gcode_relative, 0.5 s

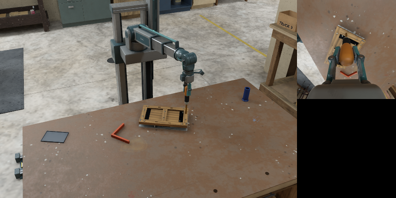R 749 120 215, 1 0 -100, 100 4 1, 34. Base. Camera 2134 -567 1209, -79 25 -56, 31 95 -2

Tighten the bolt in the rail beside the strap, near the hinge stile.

G91 G1 X-0.9 Y0.7 Z-1.4 A0.0 B0.0 C0.0 S0.0
